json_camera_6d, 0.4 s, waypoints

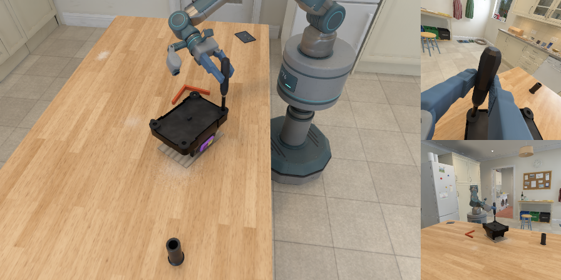R 38 -207 956, 57 79 -25, -80 45 -41, 28. Base. Camera 858, 0 -67 -74
{"arm": {"position": [0.038, -0.207, 0.956], "rotation": [0.212, -0.427, -0.879, -0.797, 0.445, -0.408], "gripper": 0.028}, "base": [0.000, 0.000, 0.000]}

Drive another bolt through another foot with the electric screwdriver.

{"arm": {"position": [0.038, -0.204, 0.958], "rotation": [0.211, -0.423, -0.881, -0.797, 0.448, -0.406], "gripper": 0.015}, "base": [0.000, 0.000, 0.000]}
